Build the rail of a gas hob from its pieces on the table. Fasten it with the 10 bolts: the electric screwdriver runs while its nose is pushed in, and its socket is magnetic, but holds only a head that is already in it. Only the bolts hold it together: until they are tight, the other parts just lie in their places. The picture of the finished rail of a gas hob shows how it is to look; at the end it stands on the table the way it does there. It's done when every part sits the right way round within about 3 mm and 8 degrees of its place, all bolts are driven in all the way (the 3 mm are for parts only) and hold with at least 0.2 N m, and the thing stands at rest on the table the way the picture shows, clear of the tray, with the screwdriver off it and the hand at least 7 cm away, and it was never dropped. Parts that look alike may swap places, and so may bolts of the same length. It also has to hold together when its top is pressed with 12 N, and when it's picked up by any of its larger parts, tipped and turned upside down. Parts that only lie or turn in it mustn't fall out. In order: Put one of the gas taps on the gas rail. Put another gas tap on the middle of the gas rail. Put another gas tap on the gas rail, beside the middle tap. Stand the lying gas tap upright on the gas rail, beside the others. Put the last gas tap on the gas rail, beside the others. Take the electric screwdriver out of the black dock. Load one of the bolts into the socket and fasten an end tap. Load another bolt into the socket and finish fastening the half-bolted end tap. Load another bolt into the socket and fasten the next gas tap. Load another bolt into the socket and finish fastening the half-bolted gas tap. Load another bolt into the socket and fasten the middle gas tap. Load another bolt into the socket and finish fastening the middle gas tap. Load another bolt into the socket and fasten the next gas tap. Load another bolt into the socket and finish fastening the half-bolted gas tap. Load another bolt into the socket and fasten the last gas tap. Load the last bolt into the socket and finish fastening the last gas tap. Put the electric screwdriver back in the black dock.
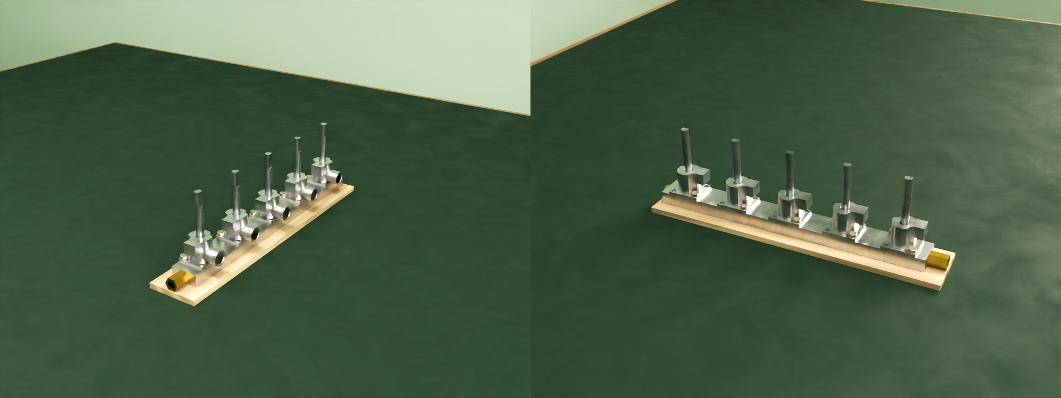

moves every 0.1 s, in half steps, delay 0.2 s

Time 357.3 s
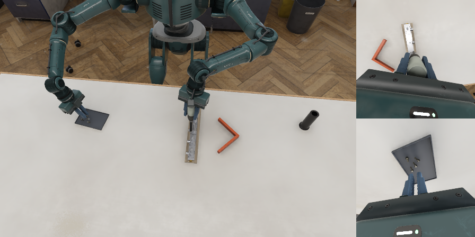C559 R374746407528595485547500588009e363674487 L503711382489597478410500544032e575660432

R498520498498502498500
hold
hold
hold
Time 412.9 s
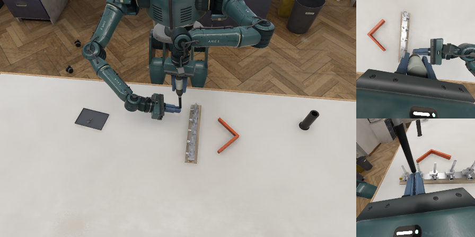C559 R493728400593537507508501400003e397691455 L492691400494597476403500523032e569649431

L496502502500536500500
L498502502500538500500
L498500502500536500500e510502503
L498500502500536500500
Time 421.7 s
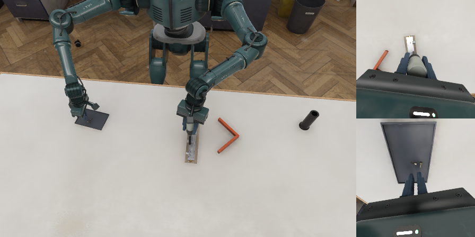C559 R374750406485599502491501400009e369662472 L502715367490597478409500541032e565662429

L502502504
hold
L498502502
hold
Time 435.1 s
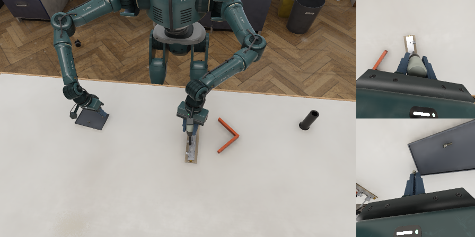C559 R400747407535594502412532537003e368667474 L502718367490597478409500541032e565665429

R568488494477482476500
R570488494475484477500
R570488494475486479500 L500512500
R572488494475486479500e500512504
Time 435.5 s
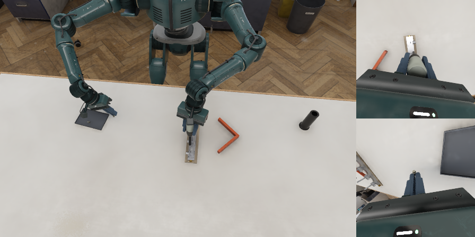C559 R414745406551586493416551517003e367670476 L502718367490597478409500541032e565665429

R574486492473488479500
R576484491471490477500
R574486494471492479500 L500512500
R576484493471494479500
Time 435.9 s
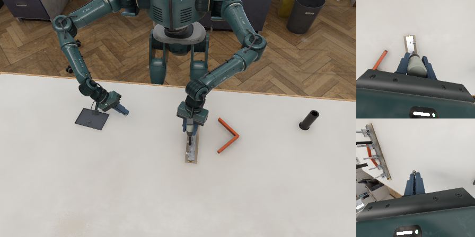C559 R430742405565574484424565497003e367673477 L502718367490597478409500541032e565665429

R580484493469498479500
R584484492469500479500 L500512500
R586480492469502479500 L500512500
R583480490470506481500
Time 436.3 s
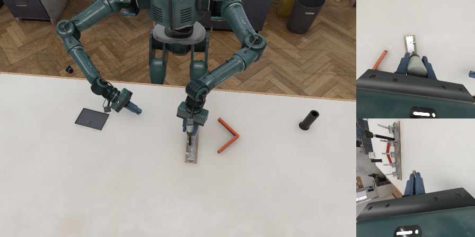C559 R447739404576558472436574478003e368680478 L502718367490597478409500541032e565665429

R581482491470510483500
R579482491470510485500 L500512500
R578480493468512486500
R572482492471514489500 L500512500
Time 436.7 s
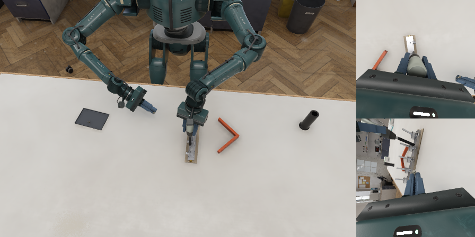C559 R465735402582539457445575464003e372689476 L502718367490597477409500541032e565665429

R568486494475516493500 L500512500
R560486493478518499500
R554488494480518504500
R549492492483518512500 L500512500
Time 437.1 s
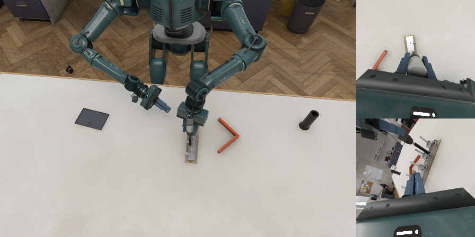C559 R481731401579521442447570453003e379693470 L502719367490597478409500541032e565665429

R549494492486518520500
R545496493489516525500
R541496493489514527500
R538496496490512531500
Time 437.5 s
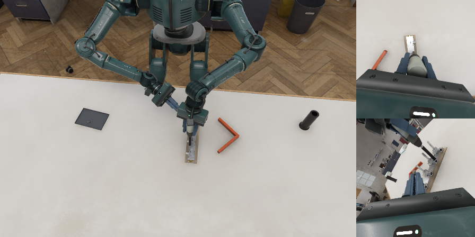C559 R494728400567520429433557453003e394685454 L502719367490597478409500541032e565665429

R534498496490510533500
R528500497490508533500
R526500497492508533500
R526500497492506535500
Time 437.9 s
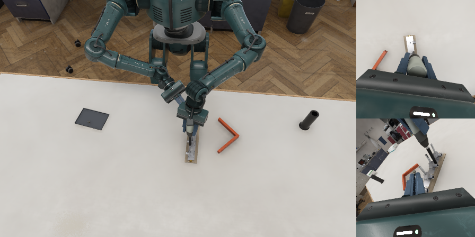C559 R501727400556527422419537454003e405679447 L502719367490597478409500541032e565665429

R524502497492506533500
R520508498493506527500
R514514498496504519500
R508514497499502510500
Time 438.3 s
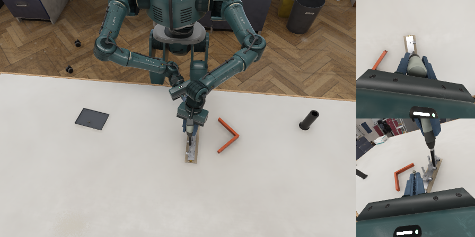C559 R507727399544534417411512457003e418673442 L502719367490597478409500541032e565665429

R502514498
R500514500
R500510500
R500508500 L500506500
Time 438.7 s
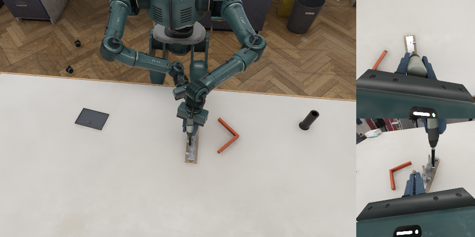C559 R509730399539537416409502459003e424673442 L502719367490597478409500541032e565665429

R500506500e506498497 L500500500
R500506500 L500498500
hold
hold
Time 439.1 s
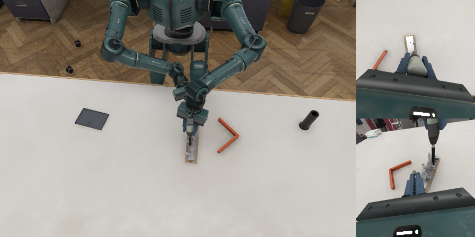C559 R509731399540536416409503459003e424674442 L502718367490597478409500541032e565665429

hold
hold
hold
hold
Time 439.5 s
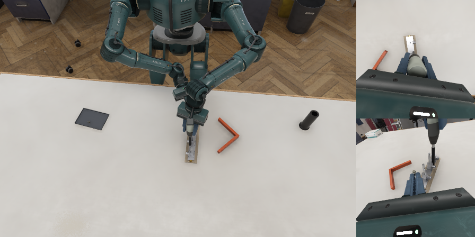C559 R509731399540536416409503459003e424674441 L502718367490597478409500541032e565666429

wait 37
L500496500
L500488500
L500474498
L500458498
L500456500
R498504500 L500454500e498472500
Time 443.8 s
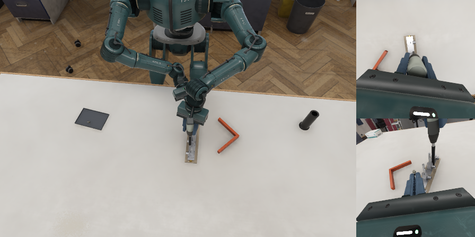C559 R509731399540536416409503459003e424674441 L502716367490597478409500541032e565665429

R496492500 L500440500
R488480501 L499428506
R466480502 L491426525500506500500
R444490506498500502500 L483438544500510500500
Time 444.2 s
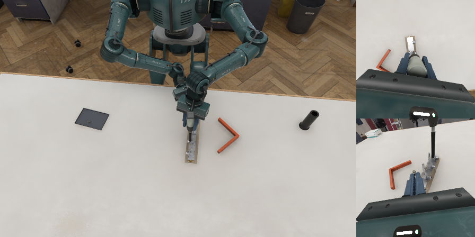C559 R508731399540537416409503458003e424673441 L502705367490597478409500541032e565659429

R434498508 L475456563500514500500
R438498507e449484512 L470472576500518500500e519482506
R454498505 L471478580500518500500
R470502503 L471476578500518500500
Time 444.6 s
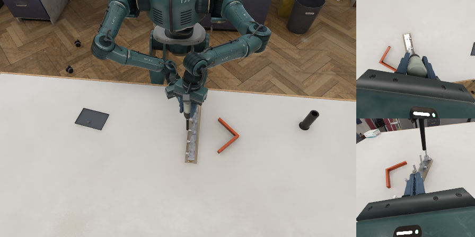C559 R498728400539537416409502458003e414670443 L499692376488597478412500548032e567654430

R486504502 L472480576502518500500
R496500500 L476482569502516500500
L483496546500510500500
L491506525
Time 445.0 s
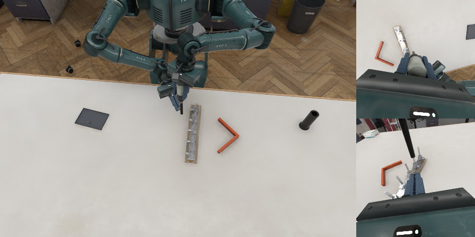C559 R491728401539537416409502458003e408668444 L492687393486597480420500560032e570651431

L495506511502502500500
hold
hold
L500500500
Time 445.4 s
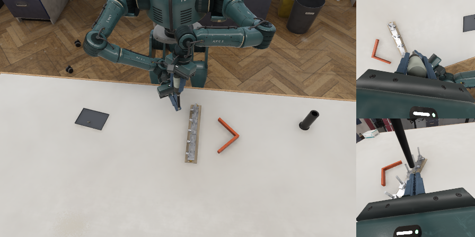C559 R491728401539537416409502459003e408668444 L490687400485597481423500563032e570651431

hold
hold
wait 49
L500506500
L500514500
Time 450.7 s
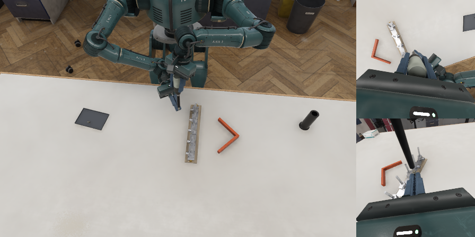C559 R491728401539537416409502459003e408668444 L490687400485597481423500563032e570651431

L500514500
L500508500
L500506502
L500506502500498502500
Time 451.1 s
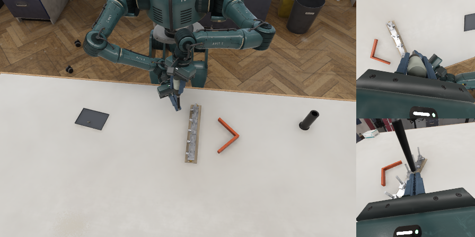C559 R491728401539537416409502459003e408668444 L490690400485597481423500563032e570652431

L502504500500484502500
L502500498500470500500e496488500
L502498498500464500500
L502498500500464500500
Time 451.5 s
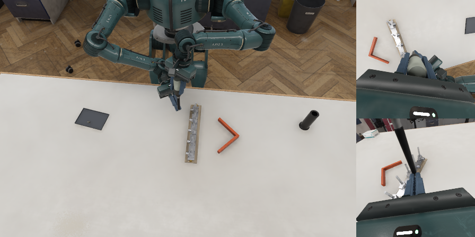C559 R491728401539537416409502459003e408668444 L490691400486597480418500557032e570653431

L502498500500464500500
L502498500500464500500
L502498500500464502500
L502498500500464502500
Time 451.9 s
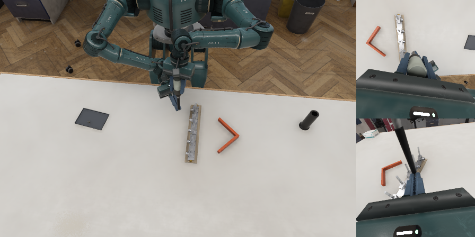C559 R491728401539537416409502458003e408668444 L490691399492597477405500532032e568651431

L502498500500464500500
L502498500500464500500
L504498500500464502500
L504498500500464502500e488488499
